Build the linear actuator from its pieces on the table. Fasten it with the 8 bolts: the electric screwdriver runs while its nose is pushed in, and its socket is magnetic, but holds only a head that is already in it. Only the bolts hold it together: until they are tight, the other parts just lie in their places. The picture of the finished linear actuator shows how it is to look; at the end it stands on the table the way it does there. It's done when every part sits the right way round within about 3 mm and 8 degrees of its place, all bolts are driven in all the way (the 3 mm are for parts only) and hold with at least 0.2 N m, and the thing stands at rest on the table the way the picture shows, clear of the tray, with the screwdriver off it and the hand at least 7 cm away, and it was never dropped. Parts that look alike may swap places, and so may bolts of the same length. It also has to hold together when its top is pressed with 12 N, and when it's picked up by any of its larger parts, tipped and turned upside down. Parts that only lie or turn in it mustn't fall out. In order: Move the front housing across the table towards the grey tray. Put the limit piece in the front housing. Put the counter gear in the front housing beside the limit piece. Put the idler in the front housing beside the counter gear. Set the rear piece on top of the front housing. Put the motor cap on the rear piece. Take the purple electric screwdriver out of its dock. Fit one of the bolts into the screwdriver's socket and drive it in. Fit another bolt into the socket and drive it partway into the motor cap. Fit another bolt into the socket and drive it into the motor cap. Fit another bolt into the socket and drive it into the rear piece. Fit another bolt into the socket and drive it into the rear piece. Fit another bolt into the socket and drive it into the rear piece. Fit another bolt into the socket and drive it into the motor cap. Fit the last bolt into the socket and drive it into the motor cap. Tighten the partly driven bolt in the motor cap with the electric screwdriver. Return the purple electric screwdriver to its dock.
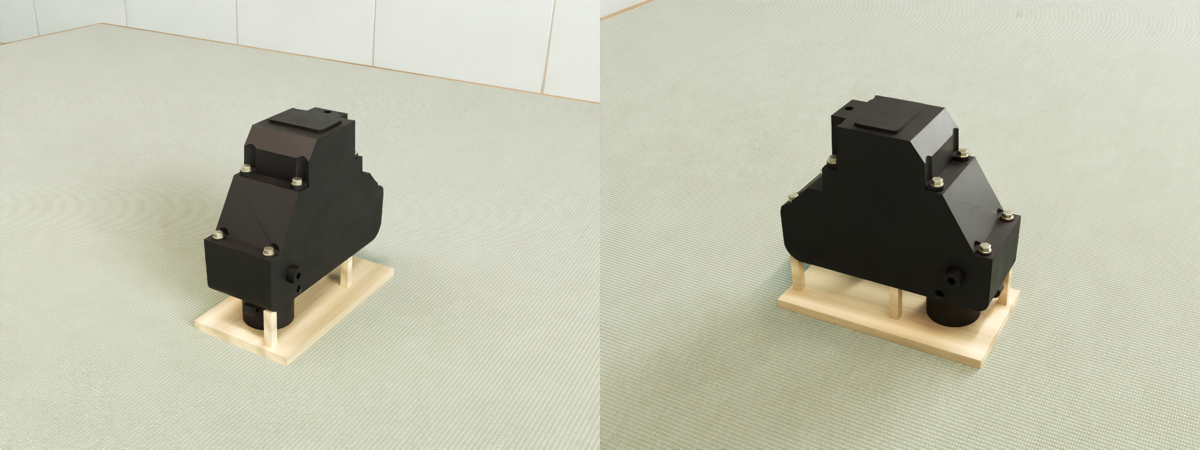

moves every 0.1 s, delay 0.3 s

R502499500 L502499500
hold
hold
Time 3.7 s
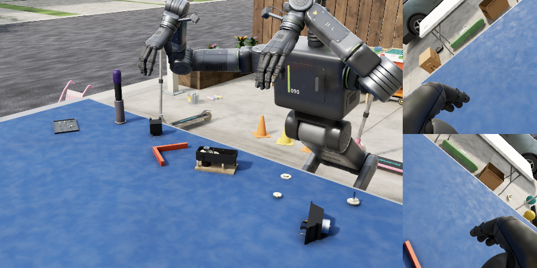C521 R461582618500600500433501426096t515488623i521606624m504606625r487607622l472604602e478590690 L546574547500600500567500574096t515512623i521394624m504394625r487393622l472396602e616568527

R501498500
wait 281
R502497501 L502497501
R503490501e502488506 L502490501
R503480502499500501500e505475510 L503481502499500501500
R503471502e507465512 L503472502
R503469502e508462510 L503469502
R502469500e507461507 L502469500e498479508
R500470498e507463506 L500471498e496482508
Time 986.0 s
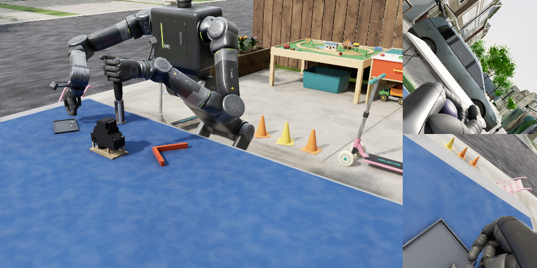C521 R357652691500600500441500581000t517537606i518557608m506543574r490540566l479539560e361588745 L409576611401490505503513599000t535437603i520464569m505465569r490469565l478468559e523627639

R501510500
R501507500
R500504501 Lm501490492r500490490
hold
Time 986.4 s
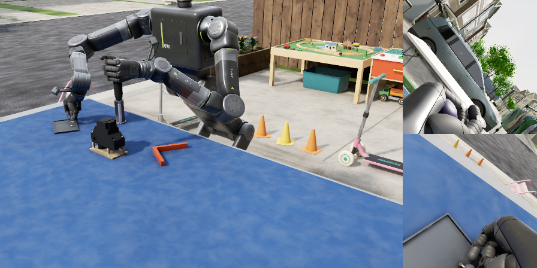C521 R357657691500600500438500578000t517537606i518557608m506543574r490540566l479539560e361588744 L409576611401490505503513599000t535437603i520464569m505465569r491469565l478468559e523627640

hold
Ll500492489
hold
Lm500491492
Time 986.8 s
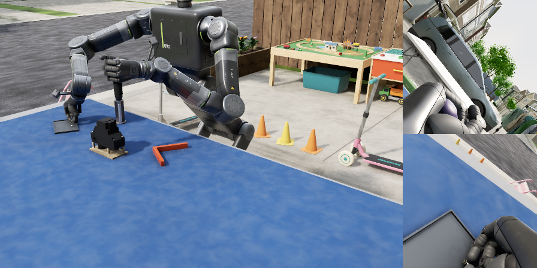C521 R357659691500600500438500578000t517537606i518557608m506543574r490540566l479539560e361589744 L409576611401490505503513599000t535437603i520464569m506465569r491469564l478468559e523627639

hold
R501499500
Lm499490492
R501500500
R501501501 Lr499490490
hold
Li502490487
Rt500503500i500497500
Rt500504500i500496500
R501501501t500504500
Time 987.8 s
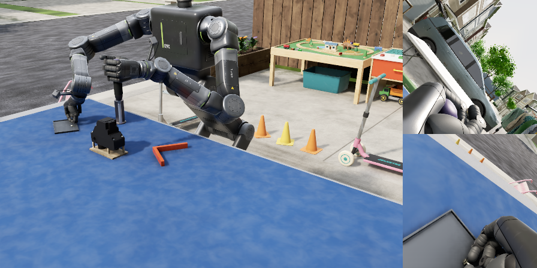C521 R357660691500600500438500578000t517537606i518557607m506543574r490540566l479539560e362590744 L409576611401490505504513599000t535437603i520464569m505465569r491469564l478468559e523627640

Rt500504500i500496500
Rt500500499i500499500
Rt501502498i501497499m500501499r500500498l500500499 Ll500492490
R501501500t501504497i501496498m500500497r500500497l500500497
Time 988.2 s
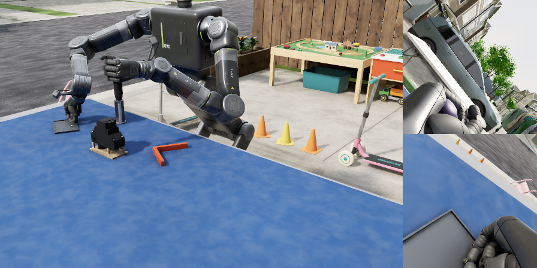C521 R357660691500600500438500578000t517540606i519554607m506543574r490540566l479539560e362590744 L409576611401490505504513599000t536437603i520464569m505465569r491469564l478468559e523627639

R501500500i501496498m500500497r500500497
Rt500505497i500495498m500500497r500500497l501500497
Rt500503499i500497499m500500497r500500497 Lm500491491
Rm500500497r500500497l500501498
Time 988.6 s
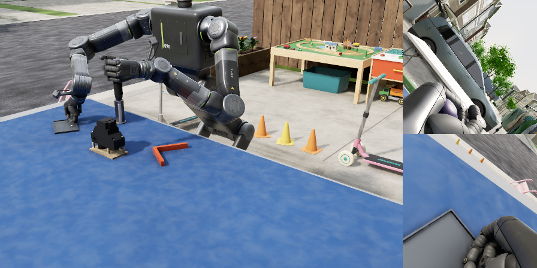C521 R357660691500600500438500578000t518540606i519554607m506543572r490540564l479539558e362590744 L409576611401490505504513599000t536437603i520464569m505465569r491469564l478468559e523627639

Rm500500497r500501498
Rm500501498l500501499 Lr498490490
Re512535511
Rr499501499
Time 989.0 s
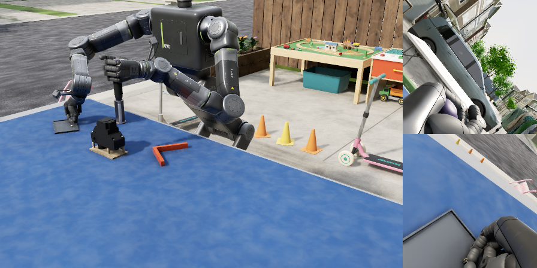C521 R357660691500600500438500578000t518540606i519554607m506543568r490540561l479540555e362590744 L409576611401490505504513599000t536437603i520464569m505465569r491469564l478468559e523627639

R500499503500500500500l500500499
R499495502m500500499r500501498 Lm500490492
R500494502t500502499e497493500
R501492501i500498499 Lr499490491
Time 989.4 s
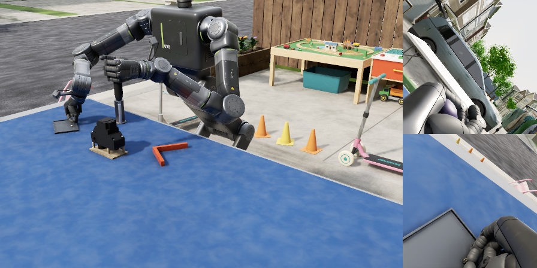C521 R358660691501600500438500578000t518540606i519553607m506544566r490541560l479541554e365598746 L409576611401490505503513599000t536437603i520464569m505465569r490469564l478468559e523627639

R501492500m500500501r500500501e496491499
R500493501t500501499l500500501 Li501491486
Rm500500502r500500502
Ri500499499 Lr500490490
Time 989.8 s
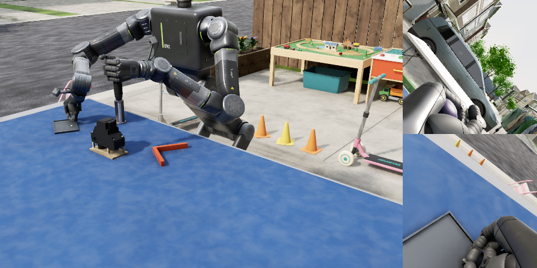C521 R357658691500600500437500578000t518541606i519553607m507544566r490542558l479540553e364596747 L409575611401490505504513599000t536437603i520464569m505465569r491469565l478468559e523627639

R501499500t500501500l501500501
Rm500500501r500499501
hold
Rm500500501
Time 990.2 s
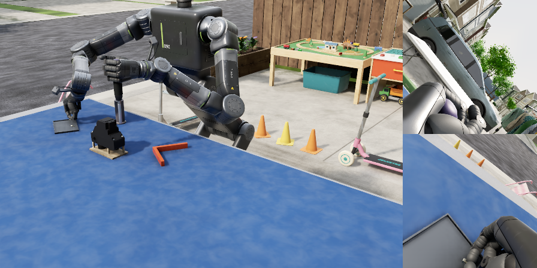C521 R357656691500600500437500578000t518540606i519553607m507544567r490542560l478540554e363595747 L409576611401490505504513599000t535437603i520464569m505465569r491469565l478468559e523627639

hold
Rl500500501
Rm500500501
Lr499490490
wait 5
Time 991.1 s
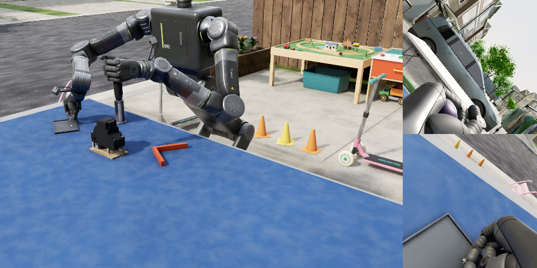C521 R357656691500600500437500578000t518540606i519553607m507544569r490541561l479540556e363595747 L409576611401490505504513599000t535437603i520464569m505465569r491469564l478468559e523627639

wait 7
Ri500498499
hold
hold
hold
hold
hold
hold
Lr498490490
hold
hold
Lr499490490
Ll500493490
hold
hold
hold
hold
hold
Li502490487
R501495501e498495499 L500497501r500490490
R501490501 L500496501
R500483501499500500500e493483500 L500495501
R501477501499499499500e491478501 L501495501
R502476499496497499500e490475504 L501494501
R503480498493495498500e491478509 L501493501
R503486498491493497500 L500491502
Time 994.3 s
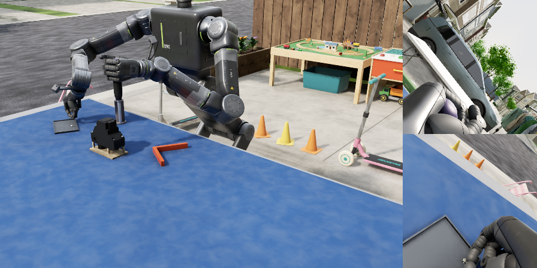C521 R357653691500600500437500578000t518540606i519553607m507544569r490541561l479540556e362592747 L409575611401490505504513599000t536437603i520464569m506465569r491469564l478468559e523626639

R504489497490492497500 L498491504r499490490
R504492497489491497500 L496491506500501499500i501490487e495494493
R504493497489491497500 L495491508
R504494497489491496500 L495492509499502499500
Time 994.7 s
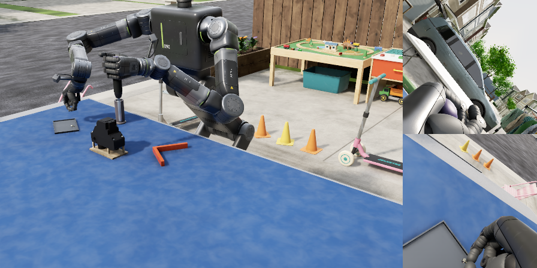C521 R358646690503600491433508574000t518540606i519553607m507544569r490541561l479540556e358583750 L409573611401490505503513599000t536437603i520464569m506465569r491469564l478468559e522625638

R504494497489491496500 L493493511499503499500
R503494497488492497500 L492493512500503499500
R503494497488492497500 L491493514500503499500
R504494497489492497500 L491493515500503500500e489499498
